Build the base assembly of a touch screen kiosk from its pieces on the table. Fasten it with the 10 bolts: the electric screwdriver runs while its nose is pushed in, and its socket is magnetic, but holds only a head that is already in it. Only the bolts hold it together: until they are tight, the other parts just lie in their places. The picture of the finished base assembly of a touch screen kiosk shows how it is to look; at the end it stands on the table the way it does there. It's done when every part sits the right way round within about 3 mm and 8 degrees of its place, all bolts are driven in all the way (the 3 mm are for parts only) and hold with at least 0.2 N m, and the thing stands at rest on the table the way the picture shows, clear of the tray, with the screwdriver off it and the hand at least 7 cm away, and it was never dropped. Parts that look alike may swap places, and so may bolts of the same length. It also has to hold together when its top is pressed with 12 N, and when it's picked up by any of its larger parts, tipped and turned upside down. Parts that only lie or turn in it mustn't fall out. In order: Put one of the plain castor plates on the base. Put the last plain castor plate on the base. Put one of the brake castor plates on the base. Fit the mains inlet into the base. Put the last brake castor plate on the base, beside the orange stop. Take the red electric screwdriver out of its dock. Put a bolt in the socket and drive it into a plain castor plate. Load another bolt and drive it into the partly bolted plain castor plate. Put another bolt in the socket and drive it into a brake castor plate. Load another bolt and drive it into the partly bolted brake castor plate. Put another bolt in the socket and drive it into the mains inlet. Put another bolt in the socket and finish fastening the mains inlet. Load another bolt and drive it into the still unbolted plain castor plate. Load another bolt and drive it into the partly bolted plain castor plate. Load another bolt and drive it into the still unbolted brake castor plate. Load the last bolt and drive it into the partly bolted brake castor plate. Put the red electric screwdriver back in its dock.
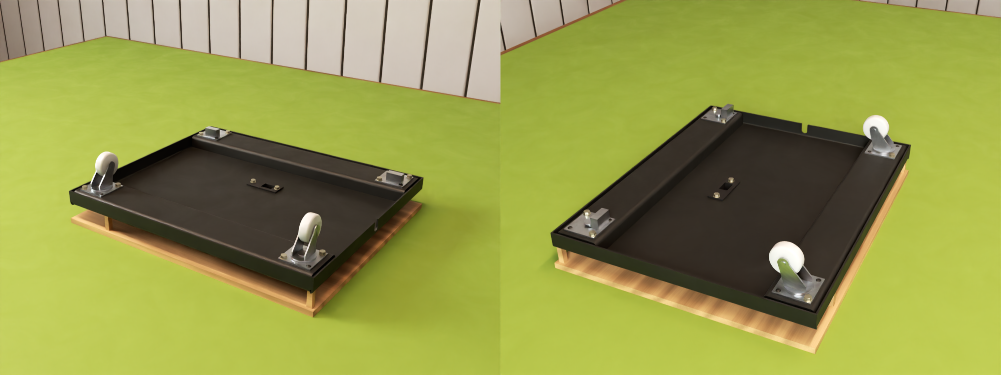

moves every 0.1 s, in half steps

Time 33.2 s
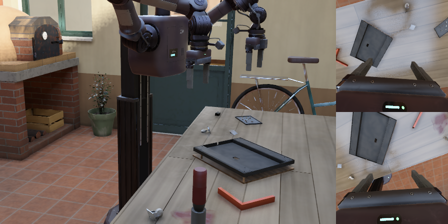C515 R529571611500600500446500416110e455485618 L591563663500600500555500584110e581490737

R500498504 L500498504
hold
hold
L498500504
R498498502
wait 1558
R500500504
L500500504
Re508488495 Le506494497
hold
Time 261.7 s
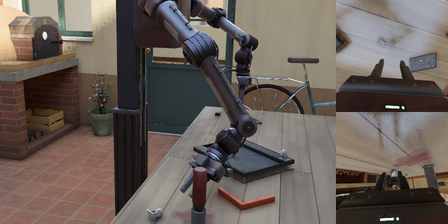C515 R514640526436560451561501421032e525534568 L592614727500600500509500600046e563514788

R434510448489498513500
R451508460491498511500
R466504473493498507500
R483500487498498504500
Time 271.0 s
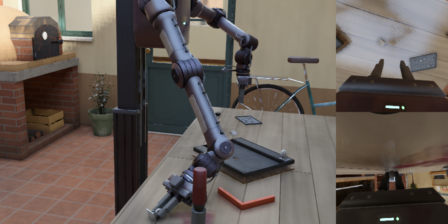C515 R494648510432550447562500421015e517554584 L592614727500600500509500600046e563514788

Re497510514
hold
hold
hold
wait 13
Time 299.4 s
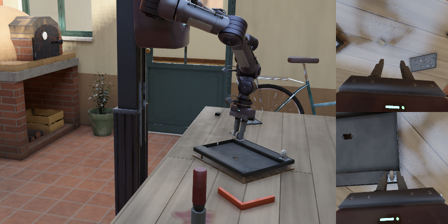C515 R579637660486599490447501585026e559521618 L592614727500600499509500600046e563515788

hold
R498496498 L496502498500502498504
R500490498 L493510493500506498500
R500482500 L487522487500516500500
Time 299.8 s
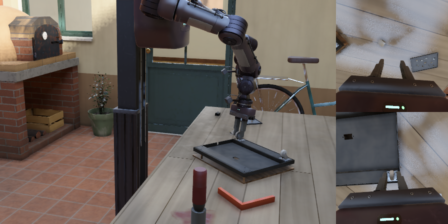C515 R579636660486599490447501585026e559521618 L591616726501600499513500599046e563515788

R500468500 L482538478500528500500
R498456496 L476554472498538498500
R493448483 L471564465498546496500
R485448465502500498500 L467568463498550496500
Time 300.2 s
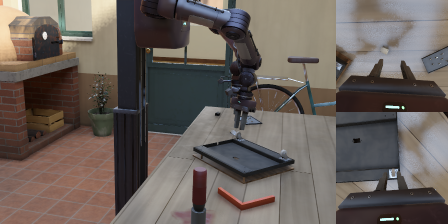C515 R578626658487599490447502585026e560515614 L586628720502600498543501590050e565521784

R477458444502500496500 L471562467498546496500
R470470427502500494500 L476550472498538498500
R467478419504500494500 L484534481500526498500
R465484413504500496500 L489520489500516498500
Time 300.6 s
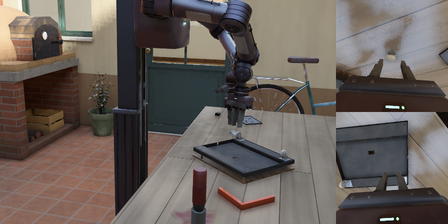C515 R572620642491599493447501585026e557508595 L582639715503600497564500577050e566528779

R462484408504500496500
R460482408504500494500 L496500500
R459484410504500494500e432486404
R462486408504500494500 L498498500500500500500
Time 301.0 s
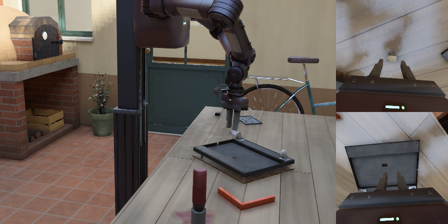C515 R564617622495600496447501585026e545503573 L582639715503600497565500576050e566528779

R464486407504500494500
R465486411504500494500e406496424
R468488423504500496500 Le506498497
R471490437502500496500e421500455
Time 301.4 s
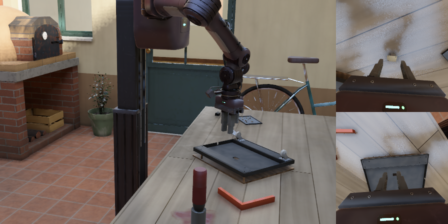C515 R558613604499600500447500585026e525500557 L582639714503600497566500576050e567528779

R481494458
R484500477502500500500e463510485 L496502502
R495496490
hold
